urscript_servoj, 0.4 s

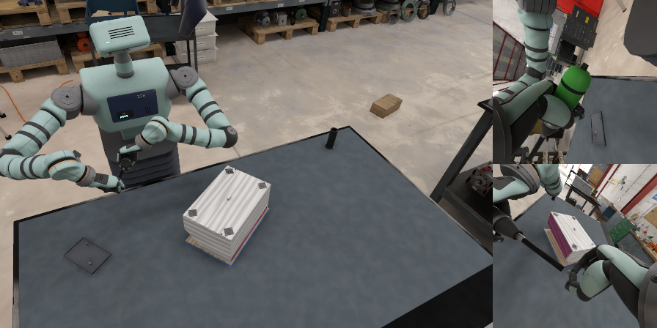R joints 66 59 -35 99 133 -95 14, 479 -153 298, -19 7 -98, 36 93 0, 0, tips 15 34 90, 16 45 91, 5 38 52. L joints 66 29 -51 125 91 -74 1, 327 -95 250, 26 -30 -92, 38 91 -19, 0, tips 13 -35 102, 18 -40 104, 4 -37 101. Torso joints 247. Base. Camera 1314 -112 1151, -64 34 -69, 42 90 5
servoj([1.1455, 1.0315, -0.6112, 1.7346, 2.3199, -1.6613, 0.2507]) # right
rq_move(255) # right
set_thumb([0.015, 0.034, 0.090]) # right
set_index([0.016, 0.045, 0.091]) # right
set_middle([0.005, 0.038, 0.052]) # right
servoj([1.1529, 0.5135, -0.8971, 2.1736, 1.5803, -1.2959, 0.0090]) # left
rq_move(255) # left
set_thumb([0.013, -0.035, 0.102]) # left
set_index([0.018, -0.040, 0.104]) # left
set_middle([0.004, -0.037, 0.101]) # left
set_torso([0.247])
set_base([0.000, 0.000, 0.0000])

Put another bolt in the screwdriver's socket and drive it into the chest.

servoj([1.1481, 1.0313, -0.6159, 1.7387, 2.3219, -1.6629, 0.2575]) # right
set_thumb([0.016, 0.038, 0.087]) # right
set_index([0.017, 0.040, 0.089]) # right
servoj([1.1555, 0.5142, -0.8965, 2.1749, 1.5821, -1.2972, 0.0119]) # left
set_thumb([0.018, -0.054, 0.094]) # left
set_index([0.015, -0.021, 0.093]) # left
set_middle([0.004, -0.036, 0.101]) # left
